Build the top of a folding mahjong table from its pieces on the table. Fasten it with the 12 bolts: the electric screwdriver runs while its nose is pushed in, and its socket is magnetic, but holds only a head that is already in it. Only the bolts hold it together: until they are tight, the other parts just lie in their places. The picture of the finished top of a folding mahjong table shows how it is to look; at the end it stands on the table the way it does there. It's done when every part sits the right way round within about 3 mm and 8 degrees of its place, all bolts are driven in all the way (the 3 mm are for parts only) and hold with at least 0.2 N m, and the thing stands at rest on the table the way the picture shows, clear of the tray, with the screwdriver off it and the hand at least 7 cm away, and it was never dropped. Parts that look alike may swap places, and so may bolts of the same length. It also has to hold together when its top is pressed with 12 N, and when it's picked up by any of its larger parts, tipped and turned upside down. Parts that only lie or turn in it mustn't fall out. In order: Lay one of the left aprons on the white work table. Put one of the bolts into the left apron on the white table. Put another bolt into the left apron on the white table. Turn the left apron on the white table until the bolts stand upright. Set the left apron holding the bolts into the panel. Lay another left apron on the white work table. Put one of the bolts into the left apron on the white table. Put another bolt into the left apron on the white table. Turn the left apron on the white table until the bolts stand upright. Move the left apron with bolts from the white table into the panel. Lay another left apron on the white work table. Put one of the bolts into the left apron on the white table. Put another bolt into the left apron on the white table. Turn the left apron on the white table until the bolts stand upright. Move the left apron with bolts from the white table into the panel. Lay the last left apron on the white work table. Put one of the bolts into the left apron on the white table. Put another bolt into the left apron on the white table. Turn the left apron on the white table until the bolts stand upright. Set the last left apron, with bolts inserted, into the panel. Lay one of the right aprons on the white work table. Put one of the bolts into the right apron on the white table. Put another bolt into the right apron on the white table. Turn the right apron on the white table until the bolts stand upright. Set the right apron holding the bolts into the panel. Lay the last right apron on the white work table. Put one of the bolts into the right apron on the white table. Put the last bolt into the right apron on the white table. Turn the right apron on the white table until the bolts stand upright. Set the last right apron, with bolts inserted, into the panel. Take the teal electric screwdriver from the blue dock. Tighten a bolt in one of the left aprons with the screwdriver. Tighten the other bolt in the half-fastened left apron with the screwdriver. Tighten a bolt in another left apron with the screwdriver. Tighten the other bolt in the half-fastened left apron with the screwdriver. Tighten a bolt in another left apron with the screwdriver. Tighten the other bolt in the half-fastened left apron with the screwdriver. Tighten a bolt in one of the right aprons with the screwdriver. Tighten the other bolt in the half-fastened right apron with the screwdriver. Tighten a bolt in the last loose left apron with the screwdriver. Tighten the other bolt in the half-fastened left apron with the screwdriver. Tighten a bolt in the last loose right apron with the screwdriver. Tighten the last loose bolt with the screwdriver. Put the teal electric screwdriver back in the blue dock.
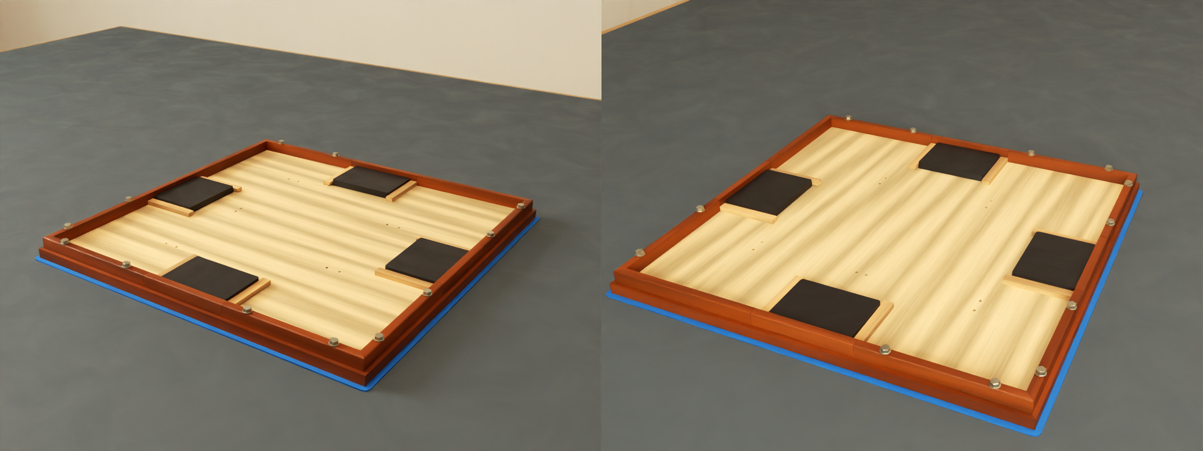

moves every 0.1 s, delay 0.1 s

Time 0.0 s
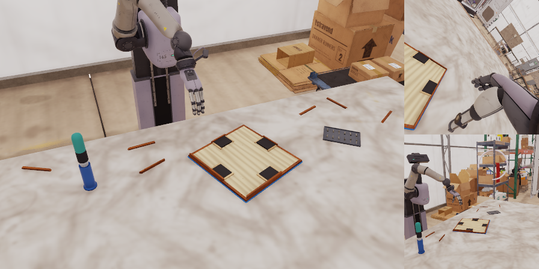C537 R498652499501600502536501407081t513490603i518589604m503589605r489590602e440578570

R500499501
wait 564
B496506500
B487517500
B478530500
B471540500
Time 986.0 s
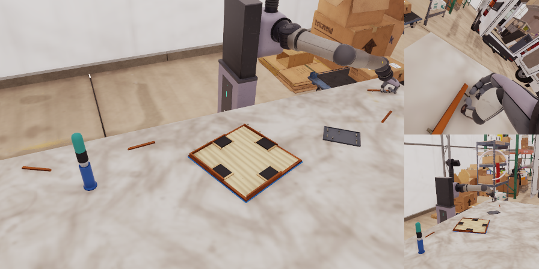C537 R731723635499599513600502497003t515528591i515551591m505536562r491534555e647652594

R499500492
R499499494
hold
hold
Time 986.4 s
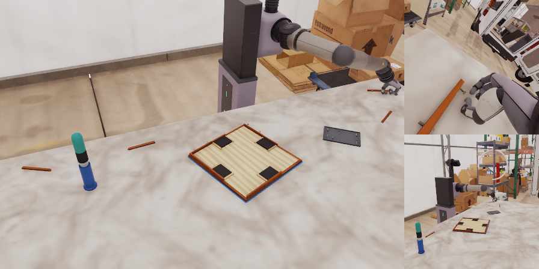C537 R731723633499599514600502497003t515528591i515551591m505536562r491534555e646652593

hold
Rt500504500i501496501
Rt500505500
Rt500505500i501495500
Rt500504500i500494499
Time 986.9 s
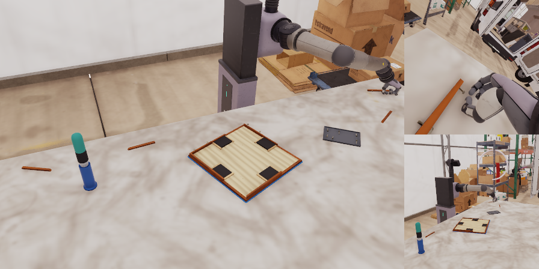C537 R731723633499599514600502497000t515531591i516548592m505536562r491534555e645652593

Rt500503500i500495499
Rt500504500
Rt500501499
Rt501503498i501496498m500500498r500500498
R499499502m500500497
R499499504r500500498
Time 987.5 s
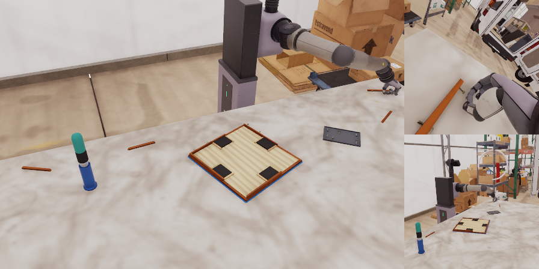C537 R730723633499599514600502497000t515534591i516543592m505536561r491534554e645652593

R500499506t500503498m500500497r500500498
R500499507r500500498
R500499507m500500498r500500498
R499499507m500501498r500501498
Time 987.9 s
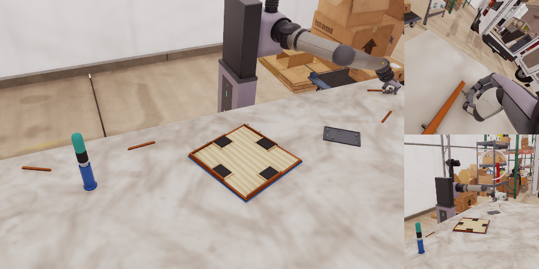C537 R731723635499599514600502497000t515534590i516543592m505536557r491534551e646652594

R499499507
R499500506
R500500505
hold
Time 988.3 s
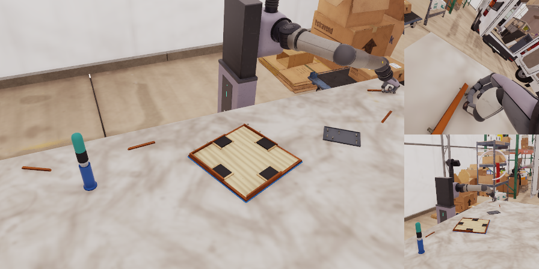C537 R730723637499599513600502497000t515534590i516543592m505537556r491535550e647652595

R500499502
R499499500
R499499499
hold
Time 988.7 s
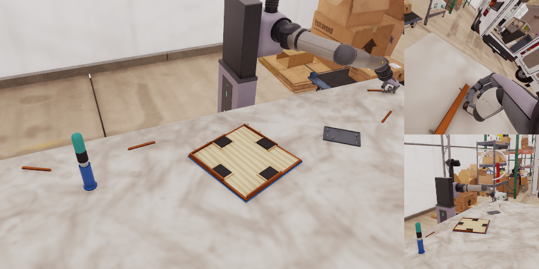C537 R730723637499599513600502497000t515534590i516543592m505537556r491535550e647652595

hold
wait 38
R499497500
R499492500
R499486500500497500500
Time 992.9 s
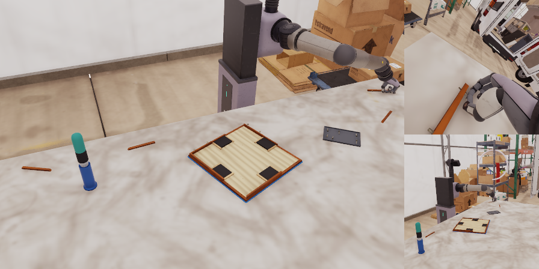C537 R730723637499599513600502497000t515534590i516543592m505537556r491535550e647652595

R498483502499489499500t500499499i500501499m500499502r500499501
R497484503499480499500t500493501i499508500m500499504r500499504
R496489504498470499500t500489500i498512500m500499506r500499505
R495494504497463499500m500500505r500499504
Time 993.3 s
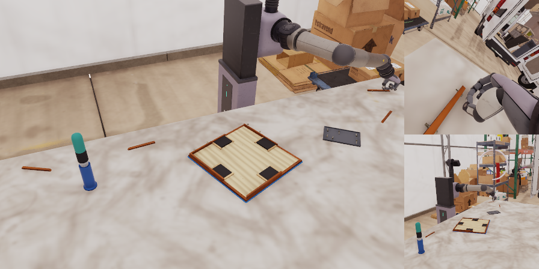C537 R730718637498599512599501512000t515531591i516548591m505536559r491534552e645651593

R495498505497459498500m500500502
R495499505497457498500m500501501
R495499506498457498500i500501500
R494499506498457498500
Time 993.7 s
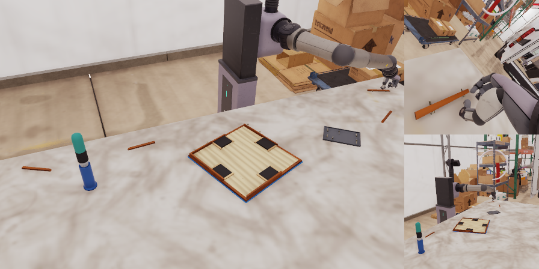C537 R728717638495600507583500556010t515523590i514555592m505537562r491533555e647652594

R493499506498457497500
R493499506499457497500e516507514
R493499505499458497500
R494499505499460497500
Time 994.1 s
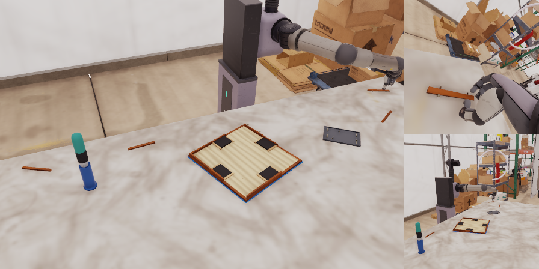C537 R727717640495600503550499586011t515523590i515556592m505537562r491533555e650653597

R495499505499465497500
R496500505499472497500
R497502503499482498500
R498502502500490499500
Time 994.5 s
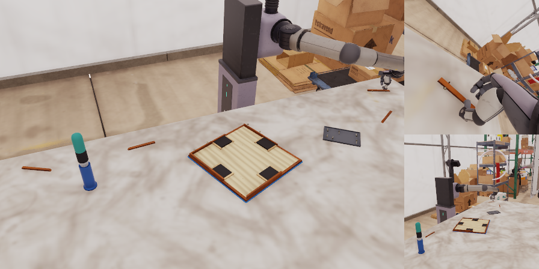C537 R725717641498600501509499600011t515523590i515556592m505537562r491533555e656654604

R498501501500496500500
hold
hold
hold
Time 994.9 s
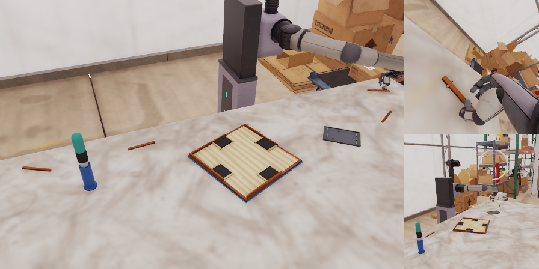C537 R725718642499600501500499600011t515523590i515556592m505537562r491533555e657655605

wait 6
R498502500
R494507500500501500500
R493511500
R494513500
R497512500
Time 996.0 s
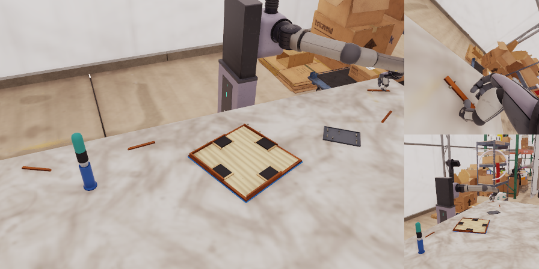C537 R724720642499600501501499600011t515523590i515556592m505537562r491533555e656655604

R498509500
hold
R499501500
R499500500
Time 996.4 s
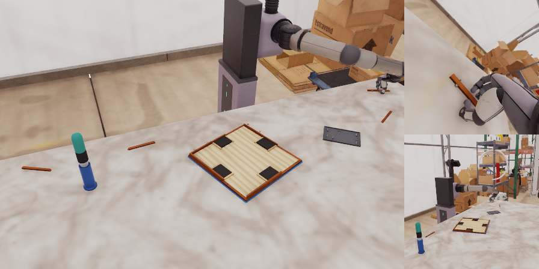C537 R723724642499600501501499600011t515523590i515556592m505537562r491533555e656656604

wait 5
R499500501
R499501501
R499502501
R499503501
hold
R499502500499500500500
Rt500500501
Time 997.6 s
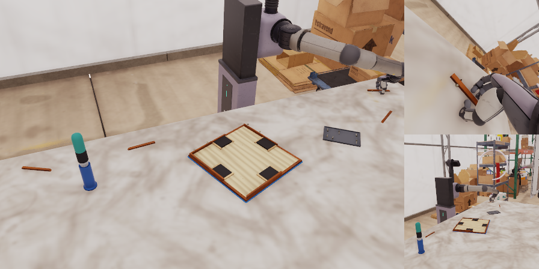C537 R723724642499600502502498600011t515523590i515555591m505537562r491533555e657657605

Ri499500501
hold
hold
Ri499501501
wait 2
Rt499499501i499501502
Rt500502501i500498502
Rt500501500i500499500
Rt501505498i501496498m500500498r500501499
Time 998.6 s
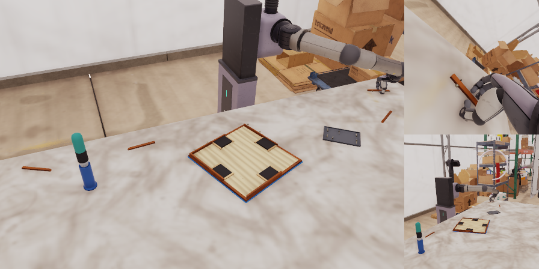C537 R723724642499600501502499600010t514524591i514555592m505537562r491533555e657656604

Rt501507497i501494497m500500497r500500497
hold
Rm500500497r500500498
Ri500498500r500500498
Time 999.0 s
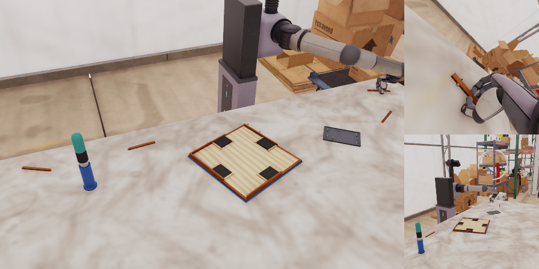C537 R723724641499600501502499600001t515530588i515550589m505537559r491534552e657657604

R499501501t500502500i500498500m500500497r500500498
Rt500503500i500497500r500500498
R499502501i500496500m500500497r500501498
Rt500504499r500501498
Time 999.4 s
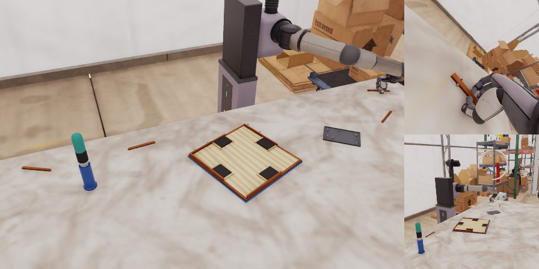C537 R723724642499600501502499600000t515530589i515549590m505537556r491534550e657657605

Rm500500498r500501498
Rt500505499i500496499m500501498r500501498
Ri501496499
Rr500501499
hold
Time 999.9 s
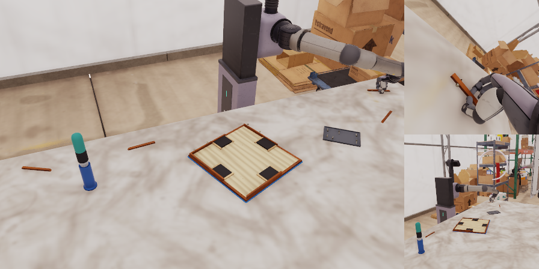C537 R723724642499600501502499600000t515531589i516549590m505538553r491536547e657657605

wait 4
Re507481509
hold
hold
R499502500
